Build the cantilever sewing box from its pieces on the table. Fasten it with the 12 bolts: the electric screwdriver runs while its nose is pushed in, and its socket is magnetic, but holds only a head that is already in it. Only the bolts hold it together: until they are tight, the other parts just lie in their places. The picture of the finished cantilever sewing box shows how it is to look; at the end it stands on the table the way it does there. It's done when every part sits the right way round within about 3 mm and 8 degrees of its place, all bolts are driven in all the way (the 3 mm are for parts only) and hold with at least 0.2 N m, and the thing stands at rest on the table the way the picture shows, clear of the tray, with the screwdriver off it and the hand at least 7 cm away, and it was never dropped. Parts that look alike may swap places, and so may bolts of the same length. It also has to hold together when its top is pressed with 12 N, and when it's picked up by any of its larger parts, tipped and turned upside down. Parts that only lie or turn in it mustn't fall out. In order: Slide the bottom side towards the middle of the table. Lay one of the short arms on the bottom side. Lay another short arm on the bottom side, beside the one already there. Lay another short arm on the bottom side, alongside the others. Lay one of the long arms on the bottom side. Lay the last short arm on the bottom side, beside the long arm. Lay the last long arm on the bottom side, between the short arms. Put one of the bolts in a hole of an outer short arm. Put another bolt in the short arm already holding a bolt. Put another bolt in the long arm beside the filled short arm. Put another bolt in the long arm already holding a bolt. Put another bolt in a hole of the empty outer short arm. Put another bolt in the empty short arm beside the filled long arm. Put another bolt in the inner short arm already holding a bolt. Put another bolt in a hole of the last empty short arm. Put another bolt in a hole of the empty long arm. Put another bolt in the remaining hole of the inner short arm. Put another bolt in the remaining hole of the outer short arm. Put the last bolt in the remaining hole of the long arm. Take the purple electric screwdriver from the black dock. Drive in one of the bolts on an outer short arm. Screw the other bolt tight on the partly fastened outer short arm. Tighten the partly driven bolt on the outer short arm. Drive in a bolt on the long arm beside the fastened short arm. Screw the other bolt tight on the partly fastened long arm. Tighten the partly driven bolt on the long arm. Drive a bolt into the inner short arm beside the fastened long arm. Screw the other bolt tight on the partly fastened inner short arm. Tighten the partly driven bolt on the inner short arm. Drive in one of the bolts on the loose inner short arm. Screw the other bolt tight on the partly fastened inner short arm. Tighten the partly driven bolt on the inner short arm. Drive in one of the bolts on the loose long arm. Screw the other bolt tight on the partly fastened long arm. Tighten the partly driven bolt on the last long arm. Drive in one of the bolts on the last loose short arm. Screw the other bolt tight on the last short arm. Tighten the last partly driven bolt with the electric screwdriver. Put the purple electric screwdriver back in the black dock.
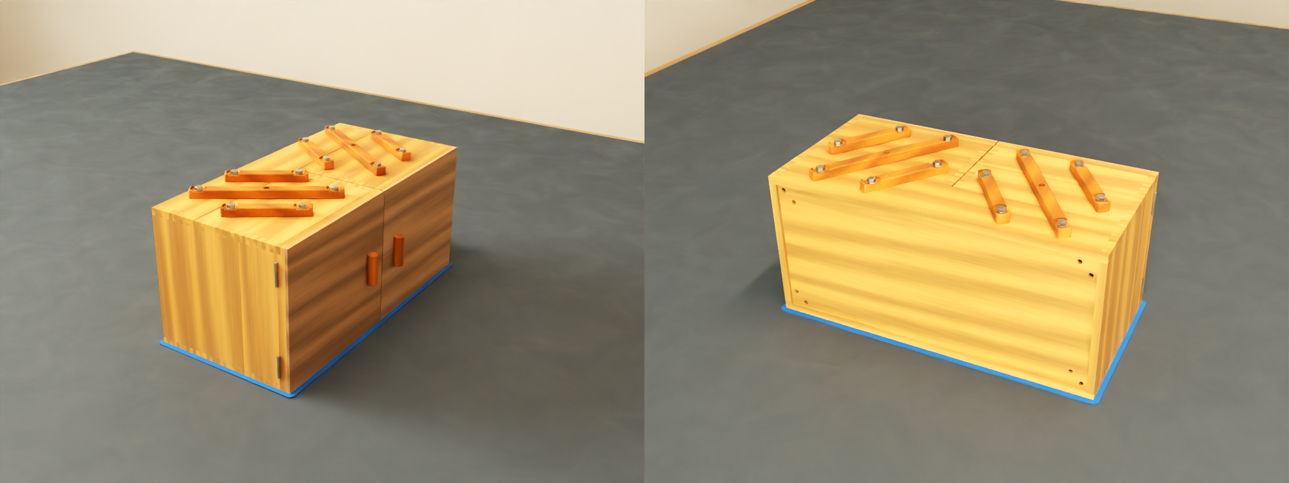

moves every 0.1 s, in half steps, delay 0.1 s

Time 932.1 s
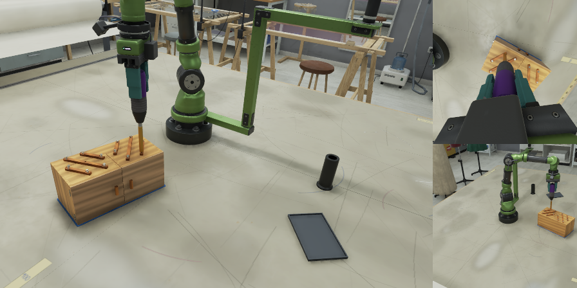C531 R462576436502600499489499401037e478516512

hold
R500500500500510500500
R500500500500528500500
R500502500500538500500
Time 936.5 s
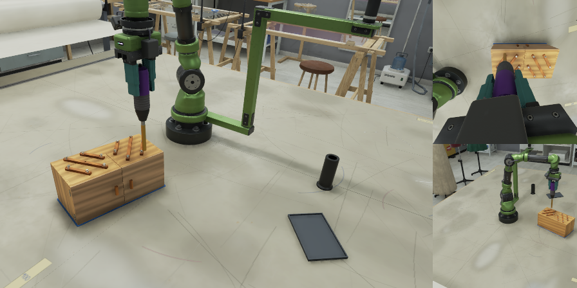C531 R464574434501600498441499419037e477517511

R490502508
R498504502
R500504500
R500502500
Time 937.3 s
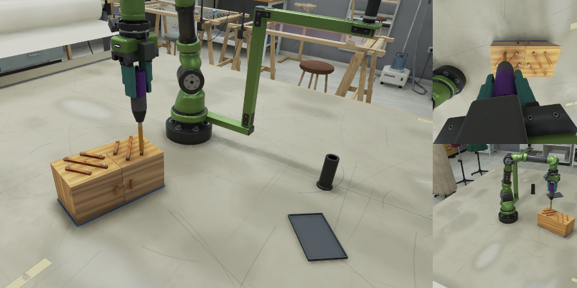C531 R462576436502600498441499419037e479516512

R500500498
R500502500500492500500
R500502500500478500500
R500502502500466502500
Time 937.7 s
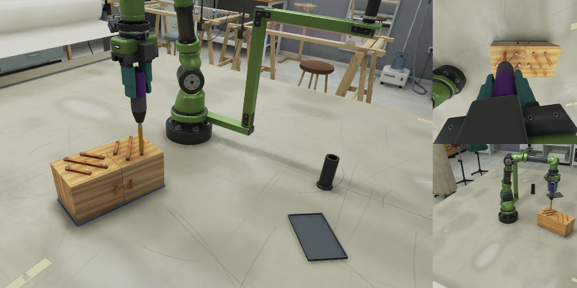C531 R462576435502600499443500418037e478516512

R500502502500462500500
R500502502500462500500
R500502504500462500500
R500502504500460502500
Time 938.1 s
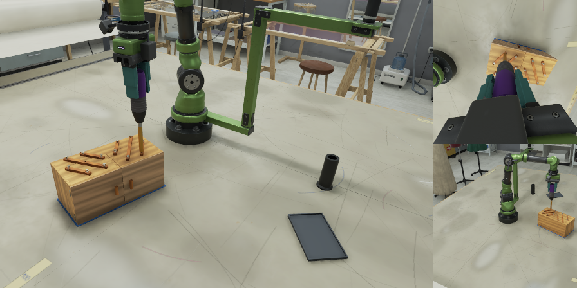C531 R462576436502600499466499406037e478516512

R500502502500460500500
R498502502502466500500
R500504500502474500500
R500504500502490502500
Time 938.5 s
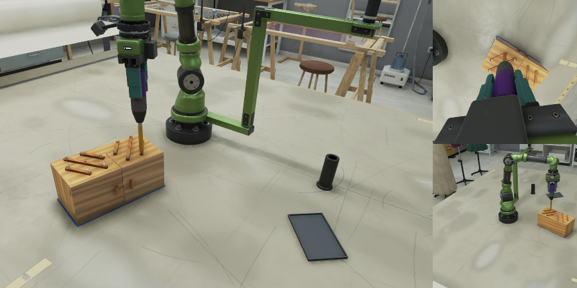C531 R462576436502600499493499400037e479516512

R500502502500514502500
R500502502500532500500
R500502500502540500500
R500500498502542500500
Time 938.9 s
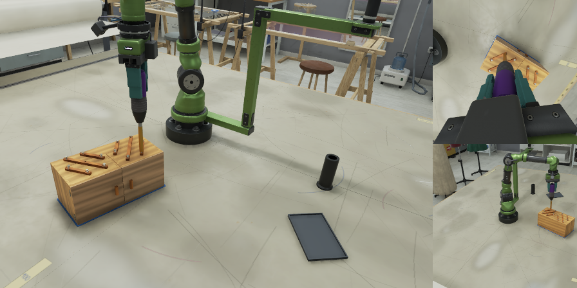C531 R462576436502600498488499401037e479516512

R500502500500540500500
R500502500500540500500
R500502498500540500500
R500500498502540500500
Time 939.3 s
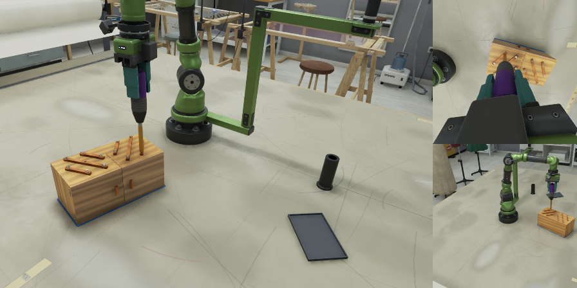C531 R462576436502600498460499408037e480516512

R502500498500536500500
R502502498500526500500
R502502498500506500500
R502502500500494500500
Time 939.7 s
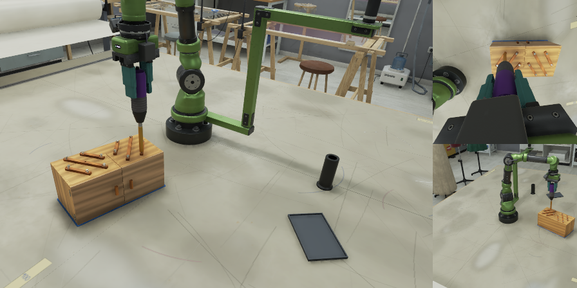C531 R462576435501600498439499421037e479516512

R502504500
hold
R500504500
hold
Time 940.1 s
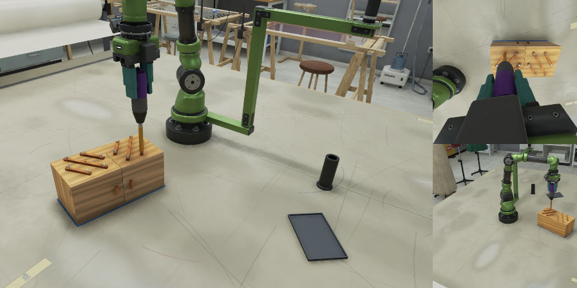C531 R462577435500600499441499419037e479516512

hold
hold
hold
hold
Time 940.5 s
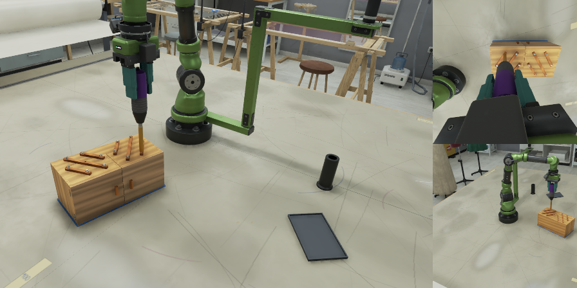C531 R462577435501600499441499419037e479516512

hold
R500502500
hold
R500500500
hold
R500500498
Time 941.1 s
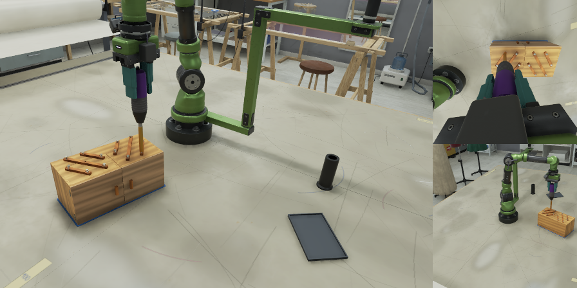C531 R462576435501600499441499419037e479516512

hold
R500502498
hold
R500504498
hold
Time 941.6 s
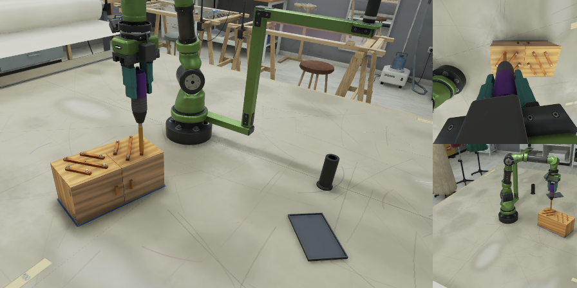C531 R462576435501600499441500419037e479516511

hold
hold
hold
hold
hold
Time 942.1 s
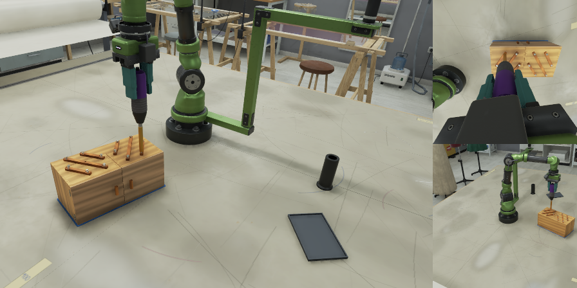C531 R462577435501600499441500419037e478517511

hold
hold
R500504500
R500506502
R500508500
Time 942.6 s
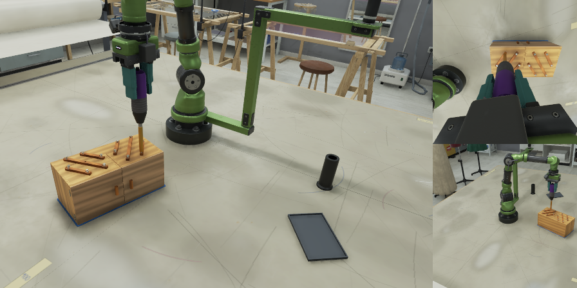C531 R462577435501600499441500419037e479516511

R500510500
hold
R500508500
hold
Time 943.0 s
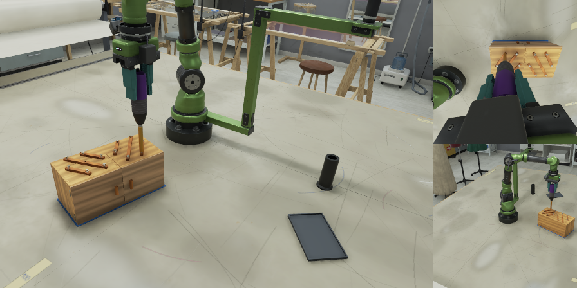C531 R462577435501600499441499419037e479516512

R498508500
hold
R500508500
hold
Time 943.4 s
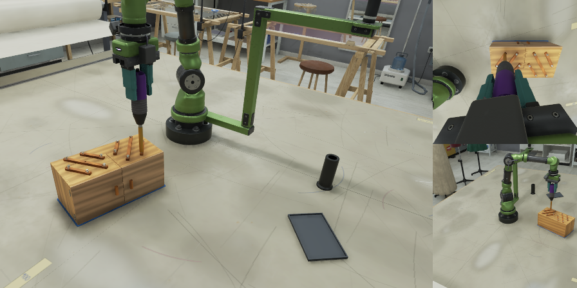C531 R462578435501600499441499419037e479516512

hold
R500506500
R500502500
R500500500
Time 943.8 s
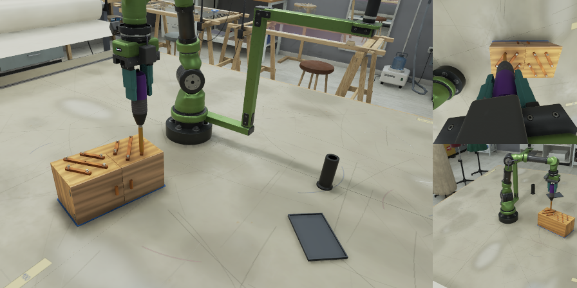C531 R462578435501600499441499419037e479516512

R500498500
hold
hold
hold
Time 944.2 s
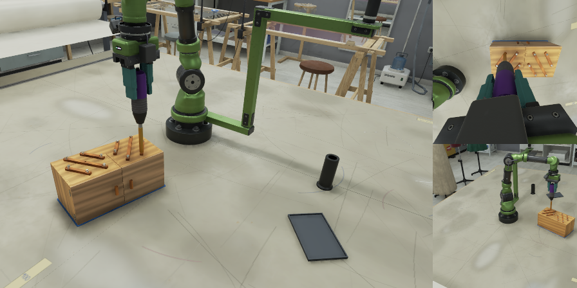C531 R462577435501600499441499419037e479516512

hold
hold
hold
hold
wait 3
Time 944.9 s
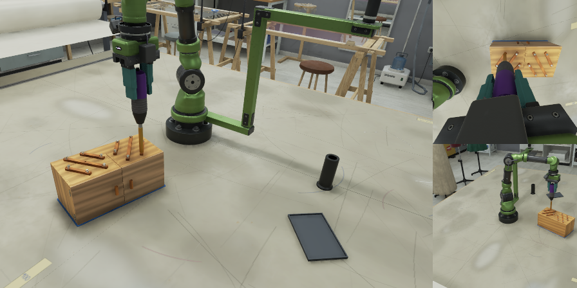C531 R462577435501600499441499419037e479516512

hold
hold
hold
hold
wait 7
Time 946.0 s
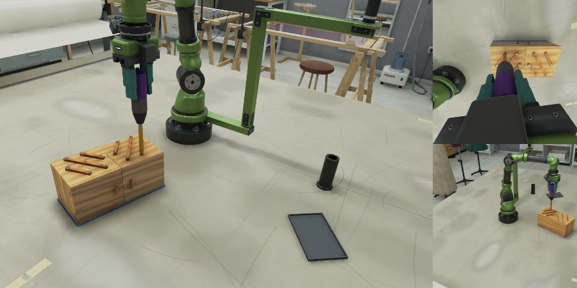C531 R462577435501600499441499419037e479516512

hold
hold
hold
hold
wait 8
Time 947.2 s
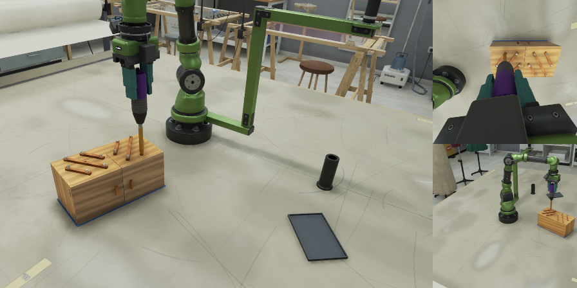C531 R462577435501600499441499419037e479516512

hold
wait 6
R498496500
R498486502
R497478516
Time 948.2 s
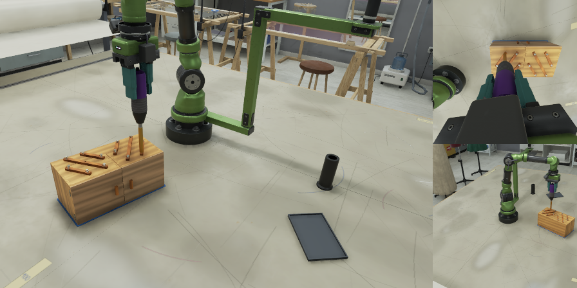C531 R462577435501600499441499419037e479516512

R498478540500500500500
R499488552
R500494548
R500496532500500500500
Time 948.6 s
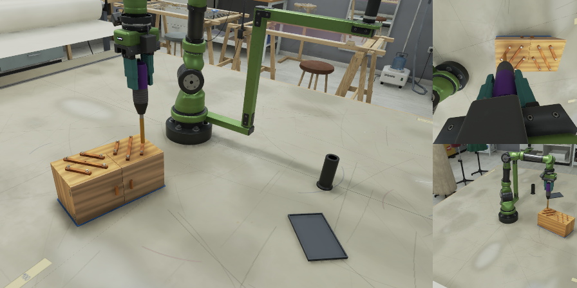C531 R461574444501600498441499419037e491516515

R501498516
R500498504
hold
hold
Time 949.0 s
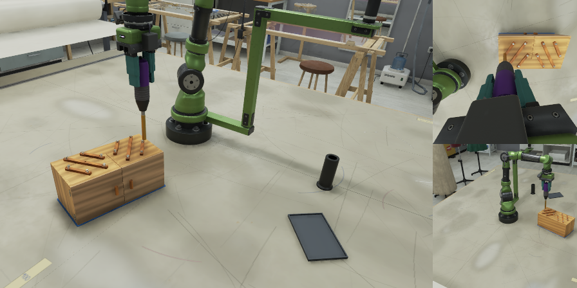C531 R461574447501600498441499419037e498517516

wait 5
R500498502
R494500508
R489504513
R490506508
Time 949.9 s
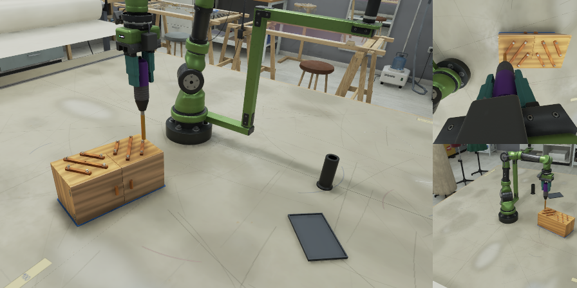C531 R461574448501600498441499419037e498517516

R496506502
R498504500
R500504500
R500504500
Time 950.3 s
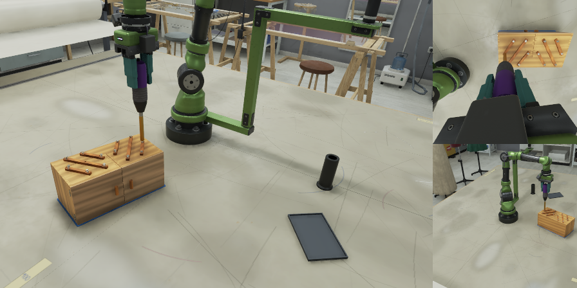C531 R460575448501600498441499419037e498517516

hold
R502506500
hold
R500506498
R500506498500498498500
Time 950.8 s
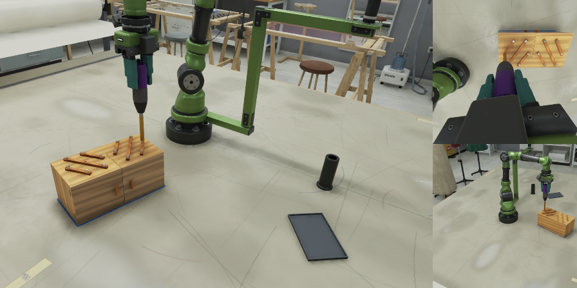C531 R460576448501600498441499419037e498517516

R500506500500486500500
R500506500500472500500
R500504500500462500500
R500502502500460500500
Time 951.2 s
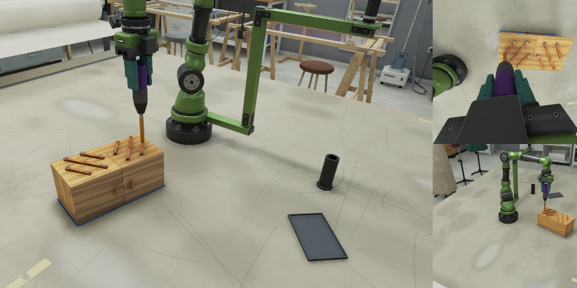C531 R460576448502600499449500414037e497516516

R500502502500460500500
R500502502500460500500
R498504502500460500500
R498504502500462500500
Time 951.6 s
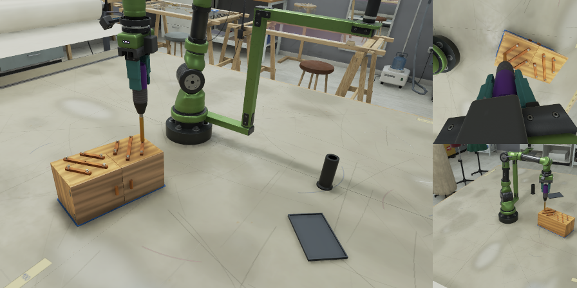C531 R460576448502600499476499403037e496516517

R500504502500468500500
R500502502500478500500
R500502500500500500500
R500502500500524500500
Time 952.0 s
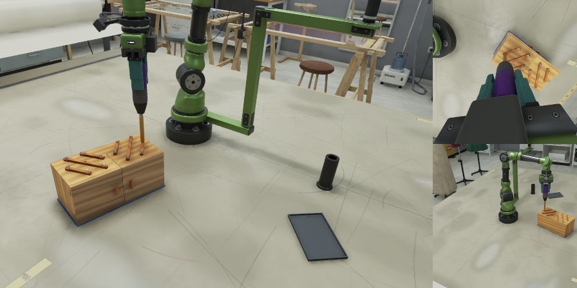C531 R460576449502600499499499400037e495516517

R500504500500536500500
R502504500500540500500
R502502498500540500500e510502495
R500502498500540500500
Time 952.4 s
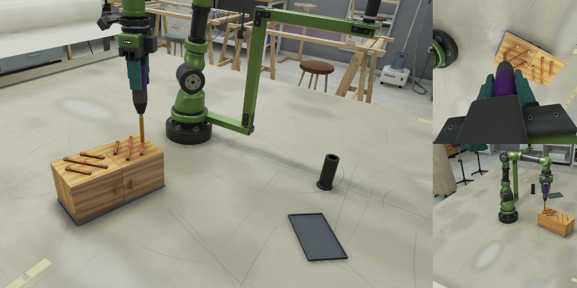C531 R460576448502600499477499403037e496516517

R500502500500540500500
R500502500500540500500
R502502500500538500500
R502502500500532500500
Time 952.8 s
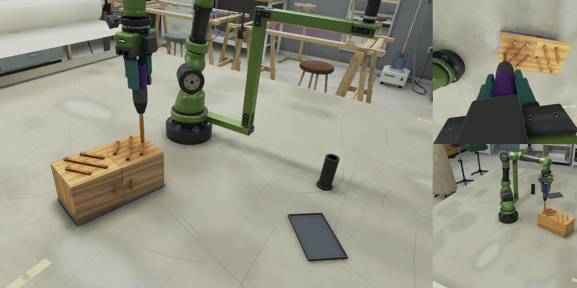C531 R460576448502600498450499413037e497516517

hold
R502504500500498498500
hold
R502504498
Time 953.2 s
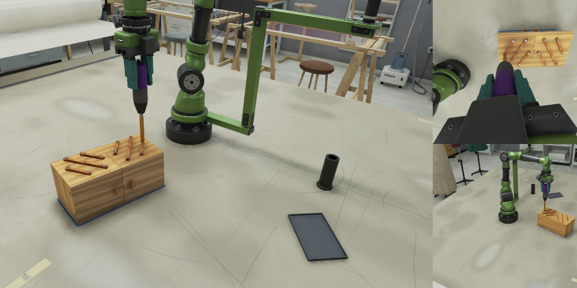C531 R460576448501600498440499420037e498517517

R502506498
hold
hold
hold
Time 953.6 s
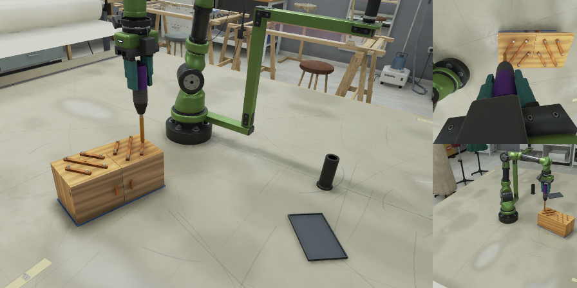C531 R460577448501600498441499420037e497516516

hold
hold
hold
hold
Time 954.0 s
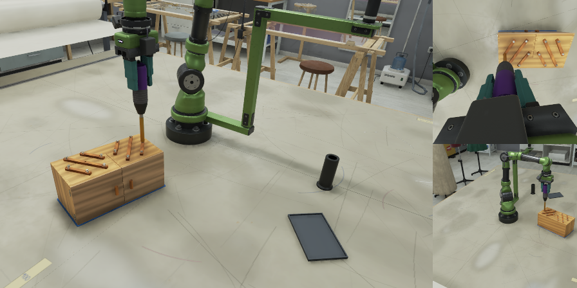C531 R460577448501600498441499419037e497516516

R502502500
R502500502
R502498502
R502496502
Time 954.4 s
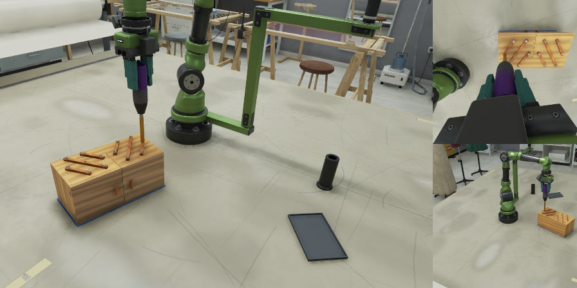C531 R460576448501600498441499419037e498517517

R502494500
R502490498
R504486494
R506488494
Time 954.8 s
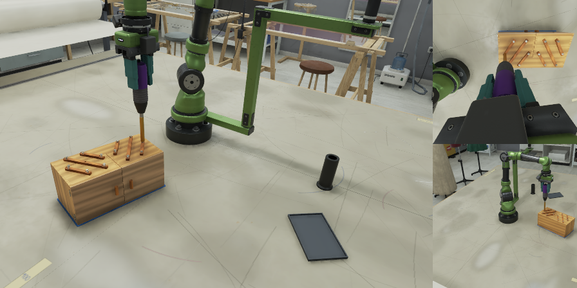C531 R460576448501600498441499419037e498517517

R508494494
R510494494
hold
hold
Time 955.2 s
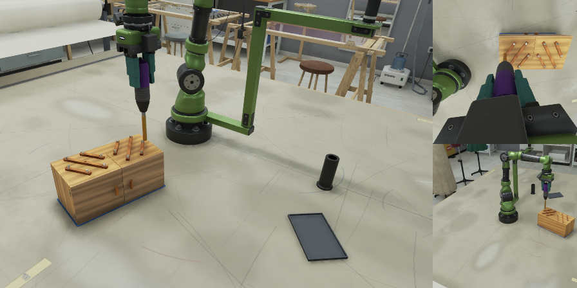C531 R462574447502600498441500419037e497516516

hold
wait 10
R492500504
R485502511
R485504511
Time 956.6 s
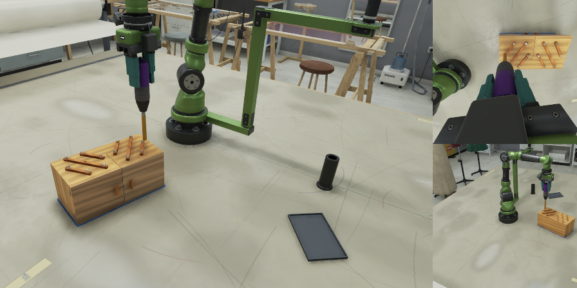C531 R461574447502600498441500419037e497516517

R492504504
R500504500
hold
R502502500
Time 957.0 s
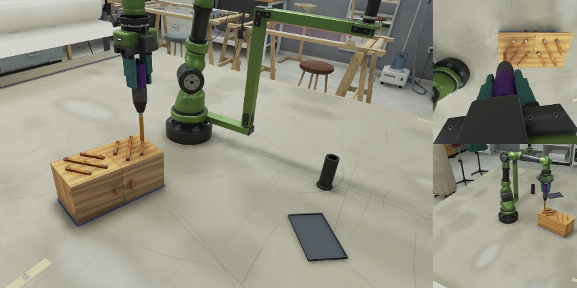C531 R460576448502600498441500419037e497516517

hold
R500500500
hold
R500500500
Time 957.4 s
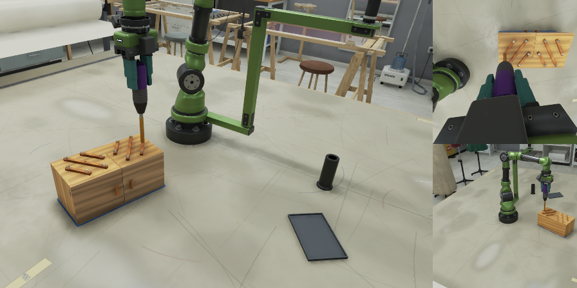C531 R460576448502600498441499420037e497516517

R500500500500498500500
R500500500500488500500
R500502500500474500500
R500502500500464500500
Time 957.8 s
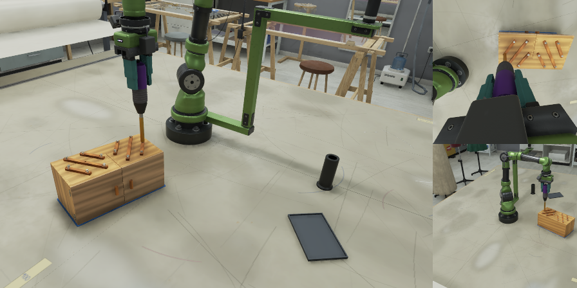C531 R460576448502600498446499416037e497516517

R500502500500462500500
R500502502500462500500
R500502502500460500500
R498502502500460500500
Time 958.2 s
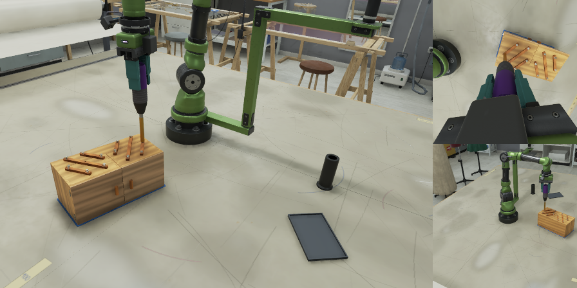C531 R460576448502600499471499404037e496516517

R498502500500462500500
R498502500500468500500e502500496
R500502500500476502500
R500502500500498502500
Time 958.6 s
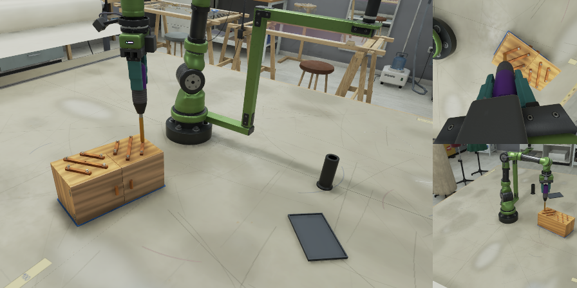C531 R459576448503600499497499400037e495516517

R500502500500520502500
R500502500500536500500
R500502498500540500500
R500502498500540500500
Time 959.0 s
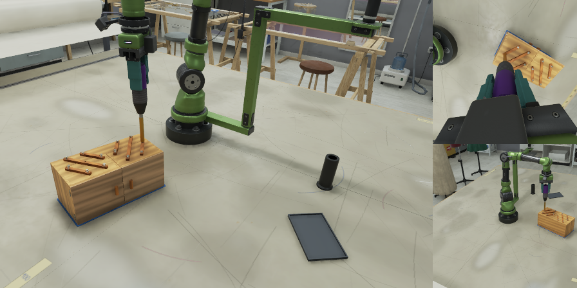C531 R460576448503600499482499402037e496516517

R500502498500540500500
R500502498500542500500
R500500498500542500500
R500502498500540500500
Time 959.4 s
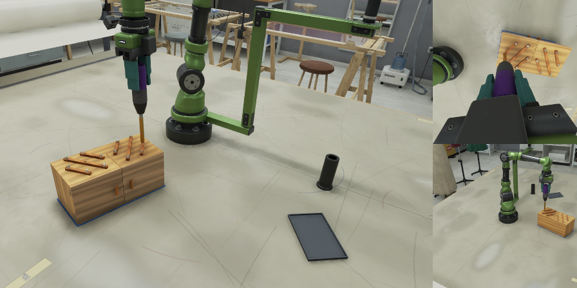C531 R460576448502600499455500411037e496516517

R502502500500536500500
R502502500
R502502500500500500500
hold
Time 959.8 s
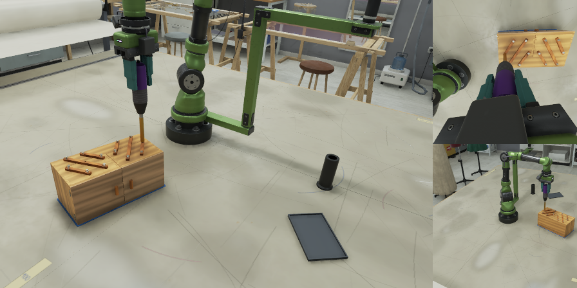C531 R460576448502600499439500421037e497516516

R500504500500496500500
hold
hold
R500502500
